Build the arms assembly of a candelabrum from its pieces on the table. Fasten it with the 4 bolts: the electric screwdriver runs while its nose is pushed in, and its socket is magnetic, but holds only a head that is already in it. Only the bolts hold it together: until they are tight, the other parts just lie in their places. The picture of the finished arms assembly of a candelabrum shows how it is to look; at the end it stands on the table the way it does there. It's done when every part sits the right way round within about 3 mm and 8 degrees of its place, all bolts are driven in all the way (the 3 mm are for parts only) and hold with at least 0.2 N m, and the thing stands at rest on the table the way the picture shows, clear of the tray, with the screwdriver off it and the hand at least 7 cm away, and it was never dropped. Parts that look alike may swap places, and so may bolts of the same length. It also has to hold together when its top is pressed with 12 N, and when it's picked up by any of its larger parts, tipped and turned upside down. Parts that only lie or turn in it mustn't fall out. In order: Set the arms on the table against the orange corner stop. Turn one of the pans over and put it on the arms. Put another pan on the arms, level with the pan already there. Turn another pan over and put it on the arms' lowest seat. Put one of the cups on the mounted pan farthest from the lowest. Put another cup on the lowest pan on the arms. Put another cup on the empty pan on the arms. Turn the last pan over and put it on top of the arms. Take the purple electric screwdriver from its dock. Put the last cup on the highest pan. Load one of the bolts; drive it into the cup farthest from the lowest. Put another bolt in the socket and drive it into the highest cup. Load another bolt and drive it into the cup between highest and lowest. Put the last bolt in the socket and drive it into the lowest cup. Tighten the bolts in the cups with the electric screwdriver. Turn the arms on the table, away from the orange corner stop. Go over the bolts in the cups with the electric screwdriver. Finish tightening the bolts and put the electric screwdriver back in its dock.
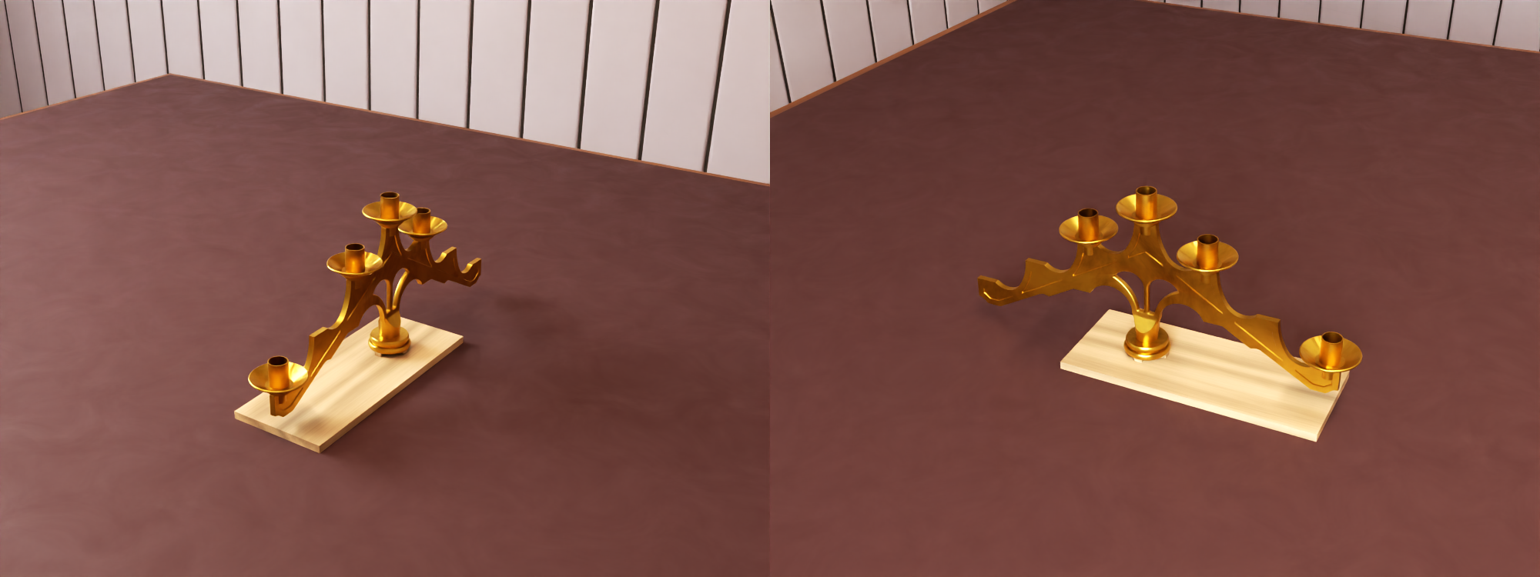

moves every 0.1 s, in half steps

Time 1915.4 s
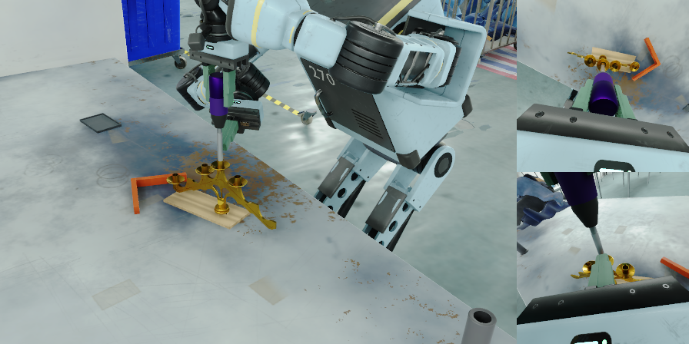C529 R481635518474534410404500528000e458644629 L479609513500600499420500560036e542572471

R501496504
hold
hold
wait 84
R497504503
R495510510504500499500e491498511
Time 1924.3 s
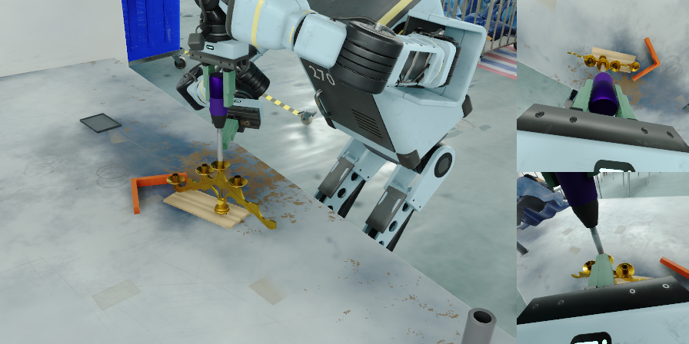C529 R481635519474534410404500528000e457644630 L479609513500600499420500560036e542572471

R488524521508500497500
R480542534509500497500
R476554542511500496500
R474558542515500495500e491492556
R471560533519500494500
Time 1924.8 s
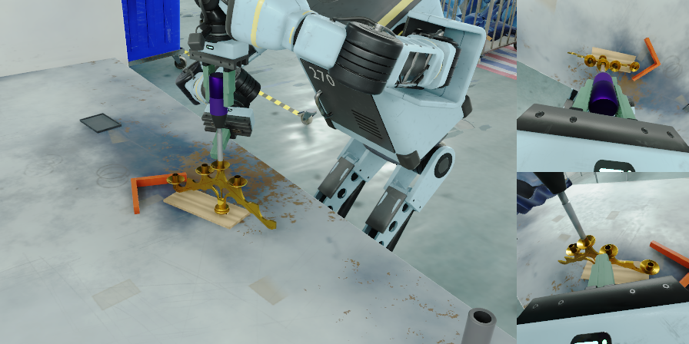C529 R476646527475544414404500528000e455644641 L479609513500600499420500560036e542572471

R472562516523500492500
R473566501528500491500
R474568492532500489500
R477562489528500491500e489484468
R484550489521500493500
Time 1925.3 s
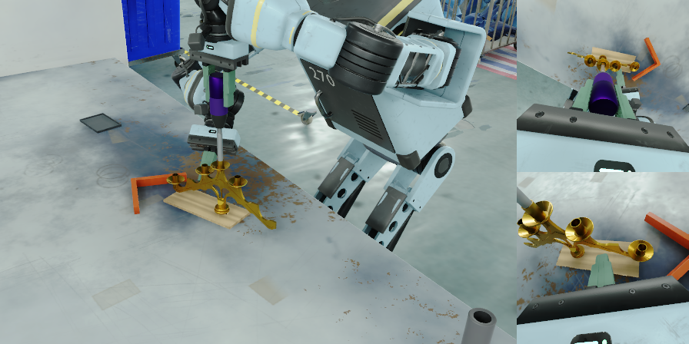C529 R469662528479564426404501528000e453640639 L479609513500600499420500560036e542572471

R489536493513500496500
R497520497
R500508500
hold
hold
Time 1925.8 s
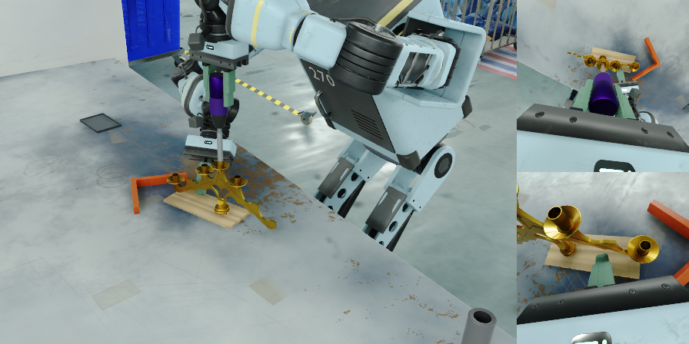C529 R467669527481570432404501528000e453640637 L479609513500600499420500560036e542572471

R500500500
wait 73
R500502500
hold
R498504501
R498506501
R498508501
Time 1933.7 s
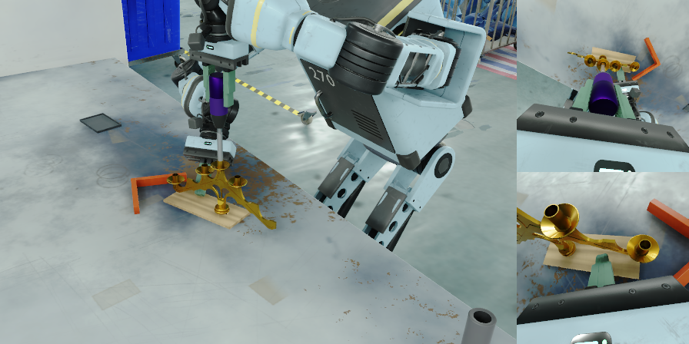C529 R467670527481570432404501528000e453640637 L479609513500600499420500560036e542572471

R500508500
R500510500
R500512500
hold
R503514501
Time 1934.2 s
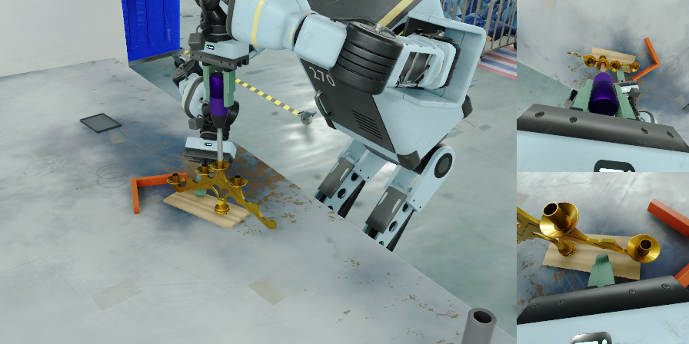C529 R467670527480570431404501528000e453641638 L480609513499600499420500560036e542572471

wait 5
L500498500
L500496500
L498490501
L498480501
L501470502e504472507
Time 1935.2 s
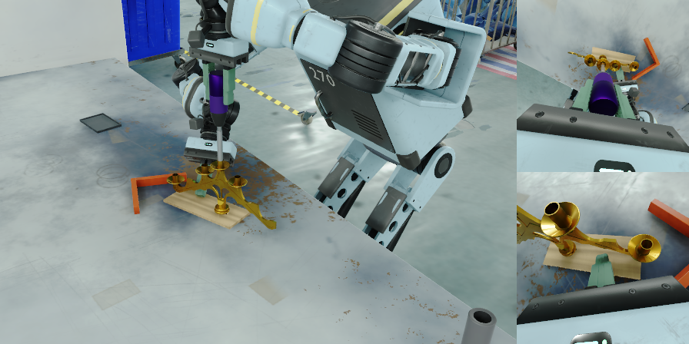C529 R467670526480569431404501528000e454641638 L479607513500600499420500560036e542571471

L503468503e511458507
L506474504
L504482507
L503492508
hold
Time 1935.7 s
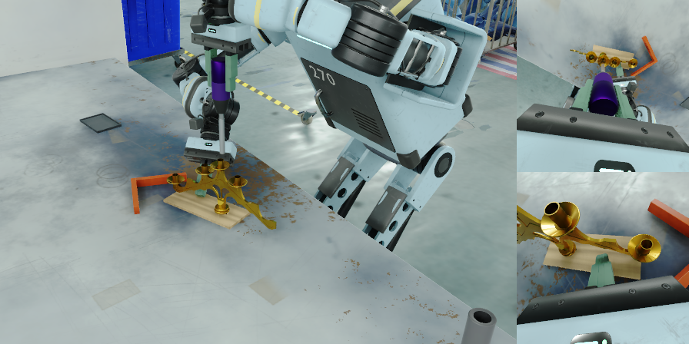C529 R467670526480569431404501528000e454641638 L481601515499600499420500560036e543565473

hold
hold
hold
hold
hold
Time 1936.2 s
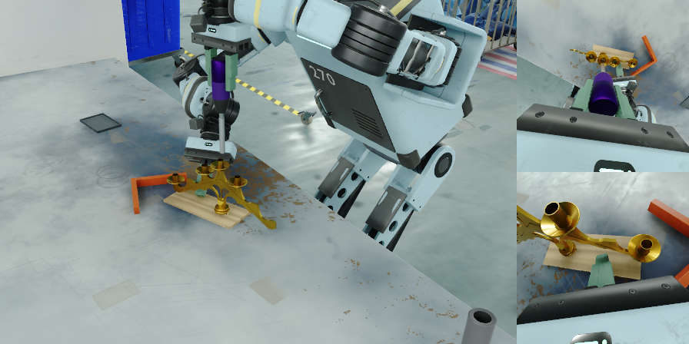C529 R467670526480569431404501528000e454641638 L481601515499600499420500560036e543565473

hold
hold
hold
hold
hold
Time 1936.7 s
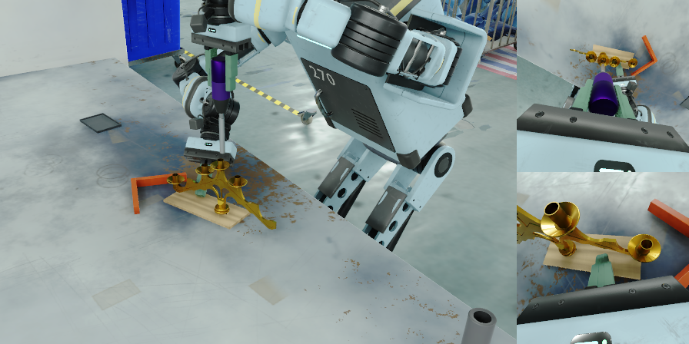C529 R467670526480569431404501528000e454641638 L481601515499600499420500560036e543565473

hold
hold
hold
hold
hold
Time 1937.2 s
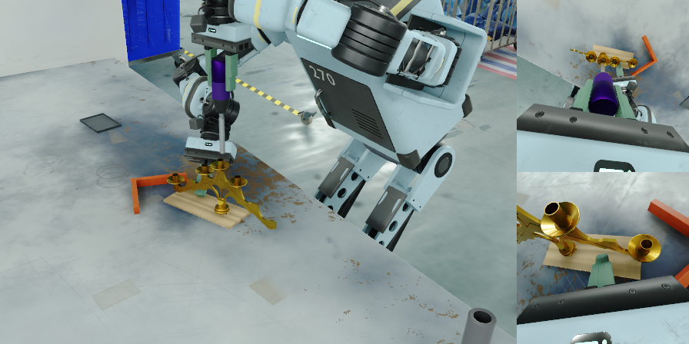C529 R467670526480569431404501528000e454641638 L481601515499600499420500560036e543565473

hold
hold
hold
hold
hold
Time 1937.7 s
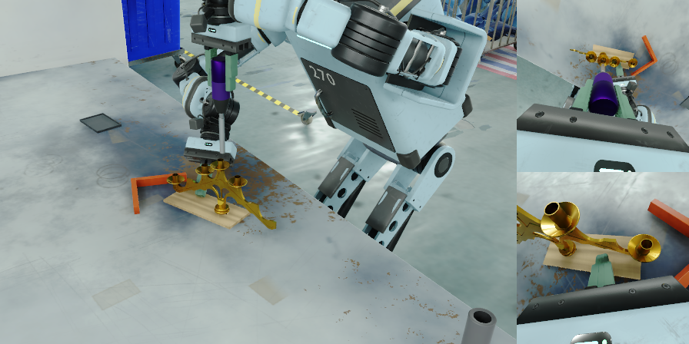C529 R467670526480569431404501528000e454641638 L481601515499600499420500560036e543565473

hold
hold
hold
hold
hold
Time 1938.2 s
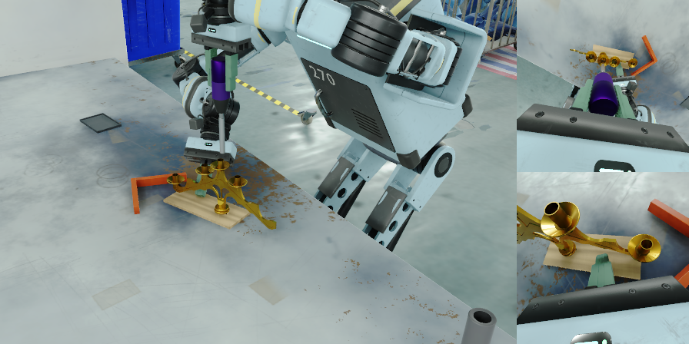C529 R467670526480569431404501528000e454641638 L481601515499600499420500560036e543565473

hold
hold
hold
hold
hold
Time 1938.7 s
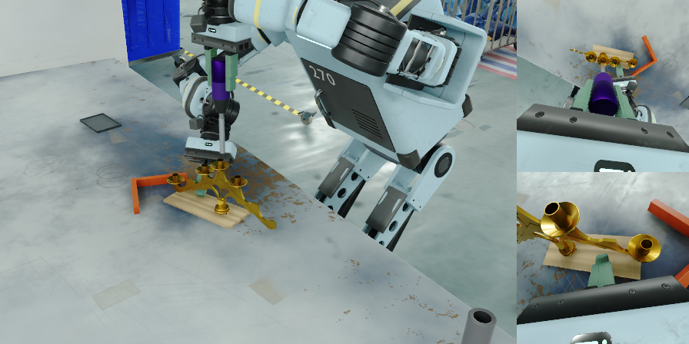C529 R467670526480569431404501528000e454641638 L481601515499600499420500560036e543565473

hold
hold
hold
hold
hold
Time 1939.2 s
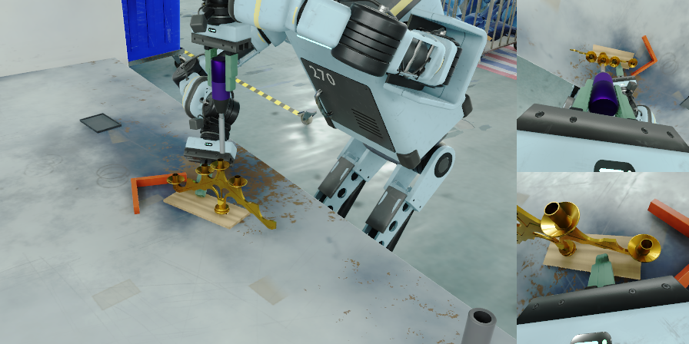C529 R467670526480569431404501528000e454641638 L481601515499600499420500560036e543565473

hold
hold
hold
hold
hold
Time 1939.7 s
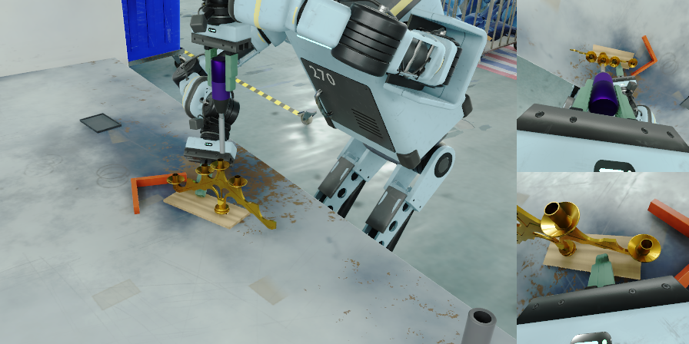C529 R467670526480569431404501528000e454641638 L481601515499600499420500560036e543565473

hold
hold
hold
hold
hold
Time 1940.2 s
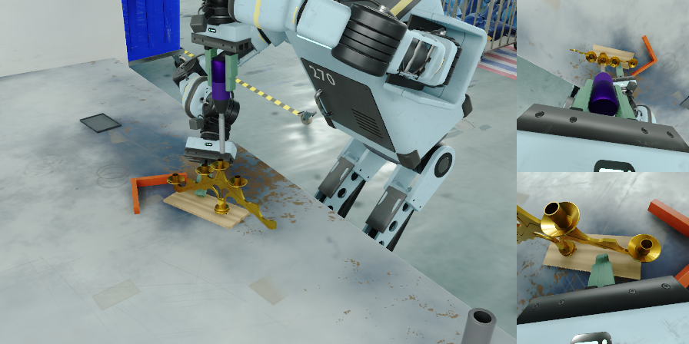C529 R467670526480569431404501528000e454641638 L481601515499600499420500560036e543565473

hold
hold
hold
hold
R501512502
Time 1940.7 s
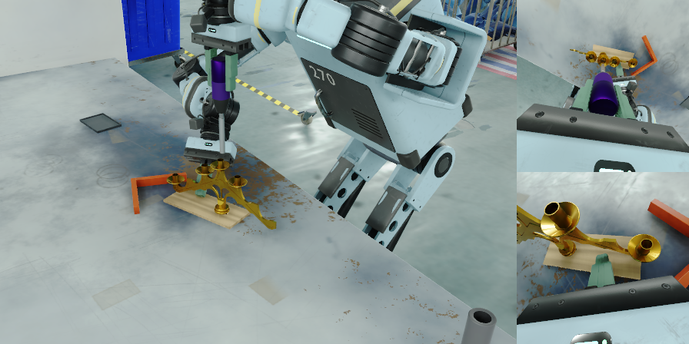C529 R467670526480569431404501528000e454641638 L481601515499600499420500560036e543565473

R501508502
R502504499
R502500499
R501496502
R501492502
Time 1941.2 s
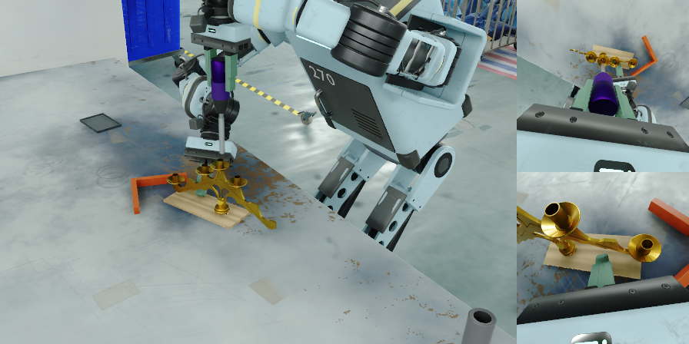C529 R467670527481570432404501528000e454640637 L480601515500600499420500560036e543565473

hold
hold
R500498500
hold
hold
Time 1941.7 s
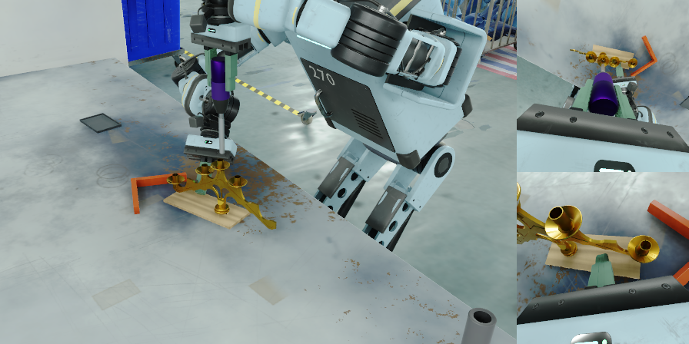C529 R467669527481570432404501528000e453640637 L480601515500600499420500560036e543565473

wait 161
R502498499 L503500497
R504490499 L511504490
R506478500494502502500 L521512480
R512464504489502504500 L533520472e535510472
R518452509481502506500 L537524471
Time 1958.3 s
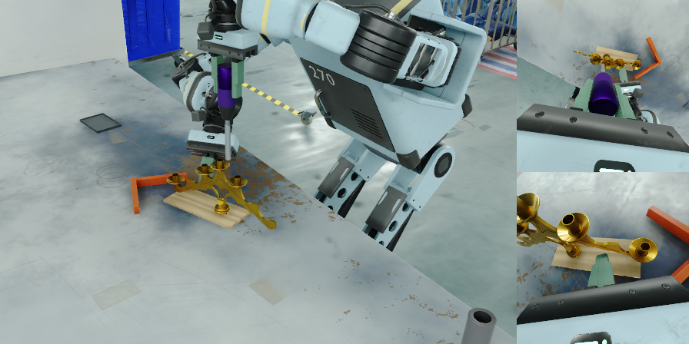C529 R468665527479567429404501529000e453640638 L485605511499600499420500560036e548567469

R523440511474500511500e502510525 L528516476
R523438511470500512500 L515508487
R516436505470500510500 L504502494
R508438493472500509500
R501448483475500508500e503504497
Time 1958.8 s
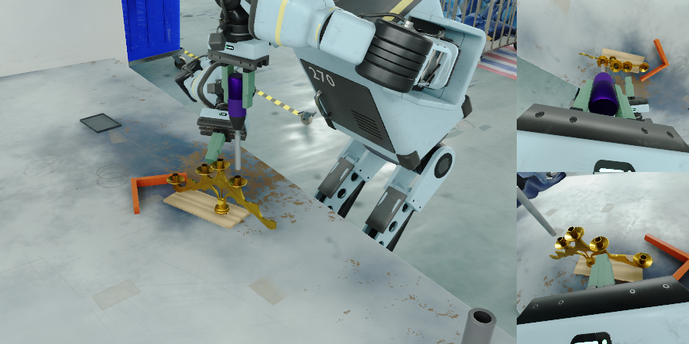C529 R473648529474544414404500529000e455643643 L489607508499600499420500560036e552570466

R497458480481500506500
R496472482489500504500
R499484490492500503500
R501494496
hold
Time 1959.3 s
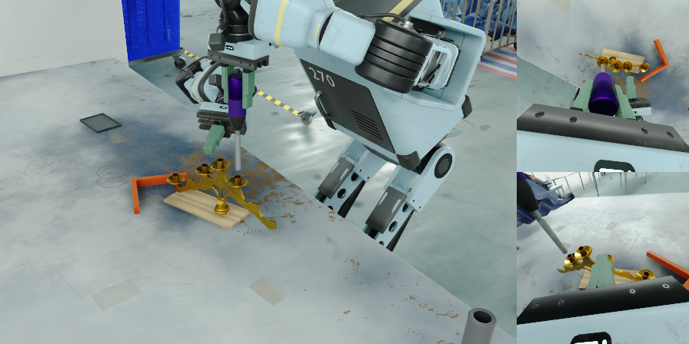C529 R473641525473534410404500529000e455644641 L489607508500600499420500560036e552570466

R500500500
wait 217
Le507482502
Le513464506
Le518454509
Le517452513
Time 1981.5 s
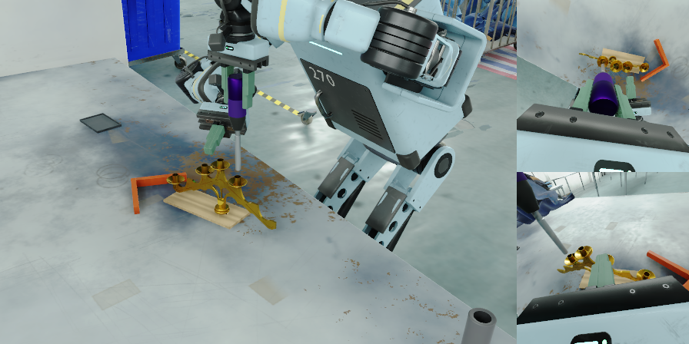C529 R473641525473534410404500529000e455644641 L489608508500600499420500560036e554563467

Le518452515
Le516454518
Le515452520
Le513458519
L500498500
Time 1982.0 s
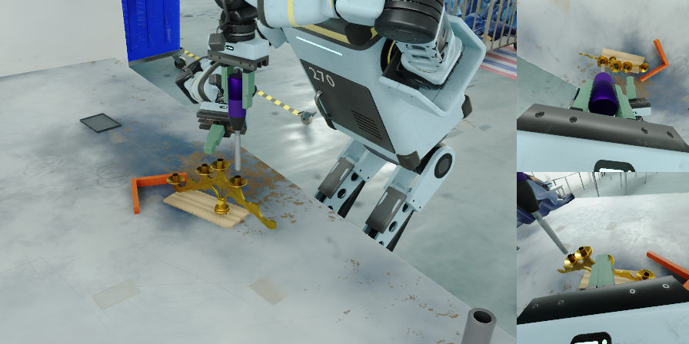C529 R473641525473534410404500529000e455644641 L489607508499600499420500560036e558551472

hold
L502498499
hold
hold
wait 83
L499500498
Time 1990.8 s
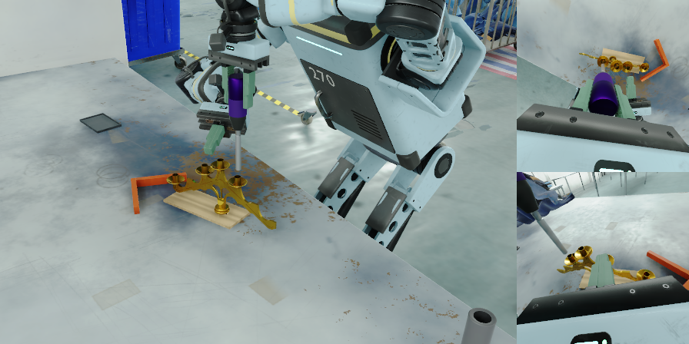C529 R473641525473534410404500529000e455644641 L489607508500600499420500560036e558551472

L499504496
L498510494e496518489
L498512494
L499508496e495520491
L500504500
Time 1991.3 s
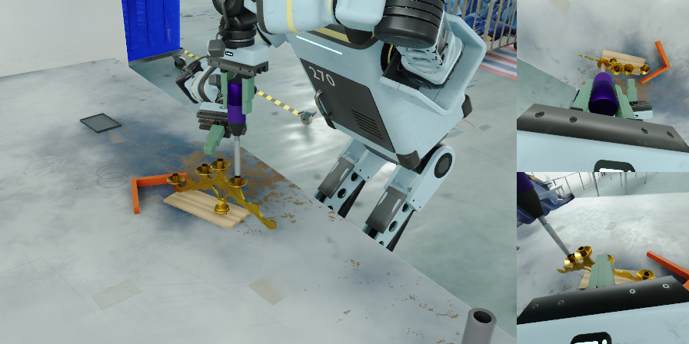C529 R473641525473534410404500529000e455644641 L489610506500600499420500560036e557555470

hold
hold
hold
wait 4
L500502500
L499504503
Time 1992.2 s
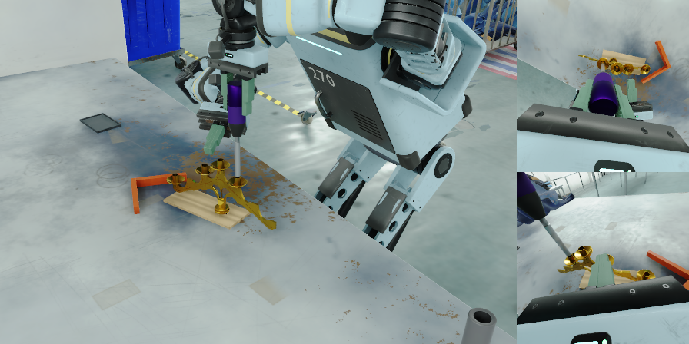C529 R473641525473534410404500529000e455644641 L489611506500600499420500560036e557555469

L501504502
hold
L500500500
L498500501
hold
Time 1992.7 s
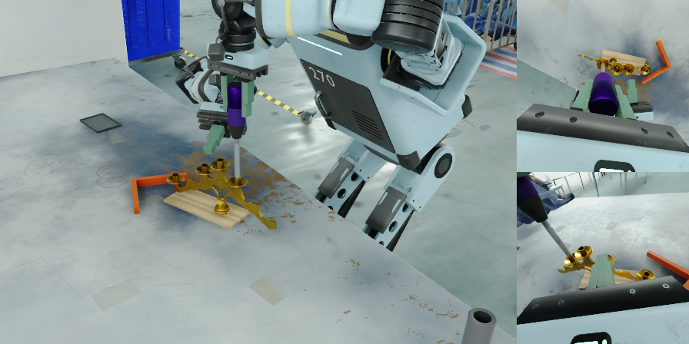C529 R473641525473534410404500529000e455644641 L488612507500600499420500560036e557556469

L499500498
L502500499
hold
L501498502
L498498501
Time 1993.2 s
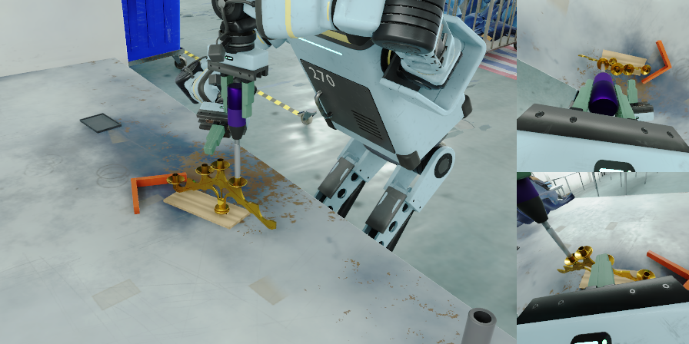C529 R473641525473534410404500529000e455644641 L489612507500600499420500560036e557556469

hold
L502500499
hold
L501500502
L498500501
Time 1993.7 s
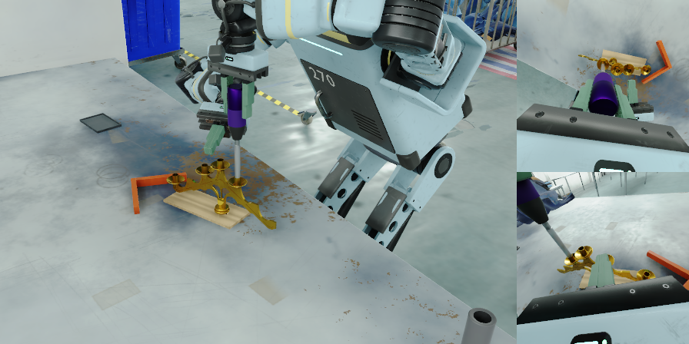C529 R473641525473534410404500529000e455644641 L489612507500600499420500560036e557556469

hold
L500500500
L503500501
hold
L500500500
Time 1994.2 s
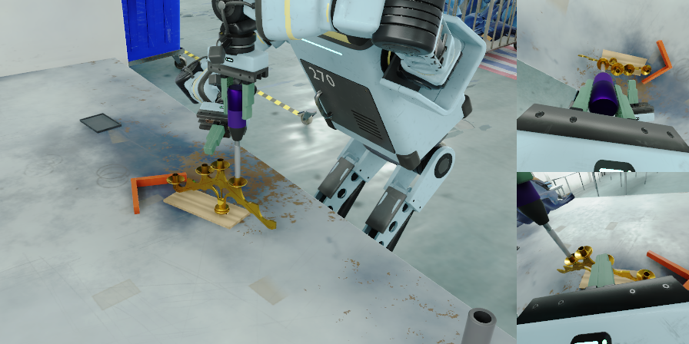C529 R473641525473534410404500529000e455644641 L489613507500600499420500560036e557556469

hold
hold
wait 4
L500502500
L500506500
L500508500
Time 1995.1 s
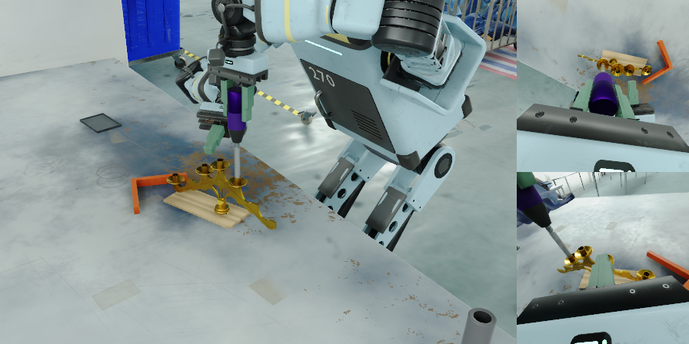C529 R473641525473534410404500529000e455644641 L488614507500600499420500560036e557557469

L500506500
hold
hold
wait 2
Le491542484
hold
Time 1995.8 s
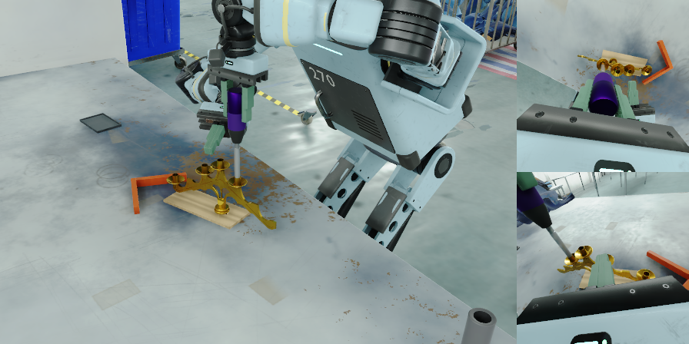C529 R473641525473534410404500529000e455644641 L488614507499600499420500560036e556561467

hold
hold
hold
hold
hold
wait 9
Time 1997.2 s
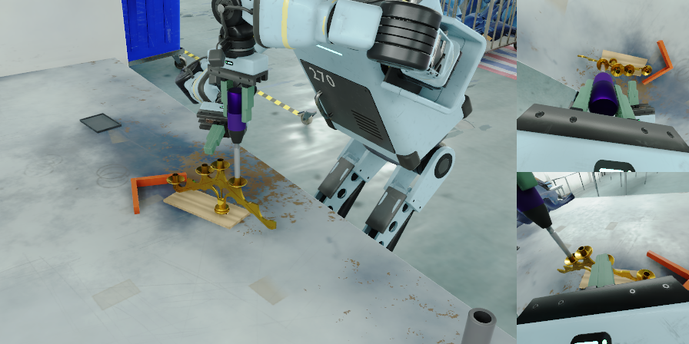C529 R473641525473534410404500529000e455644641 L488614507499600499420500560036e555562467

hold
hold
hold
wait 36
L502508499
L502516499
